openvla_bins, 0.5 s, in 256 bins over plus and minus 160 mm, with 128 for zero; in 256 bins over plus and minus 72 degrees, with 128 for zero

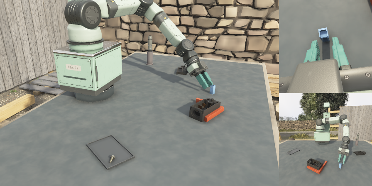R 337 -40 1189, 47 86 -21, -76 27 -59, 30. Camera 476, -1 -92 -40

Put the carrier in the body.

132 140 128 129 128 128 81
